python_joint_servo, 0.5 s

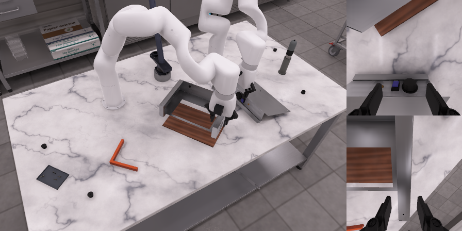R joints 56 27 -28 92 14 64 -98, 550 -9 175, 0 0 -100, 85 53 0, 50. L joints 53 -15 -43 152 -4 38 -74, 401 236 107, -1 -14 -99, -100 -2 1, 80. Camera 1110 -552 1049, -58 33 -75, 49 87 0
right.servo_j([0.971, 0.477, -0.484, 1.613, 0.245, 1.113, -1.705])
right.gripper.move(0.050)
left.servo_j([0.929, -0.269, -0.743, 2.655, -0.071, 0.659, -1.293])
left.gripper.move(0.080)

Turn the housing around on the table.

right.servo_j([0.967, 0.485, -0.476, 1.636, 0.250, 1.080, -1.709])
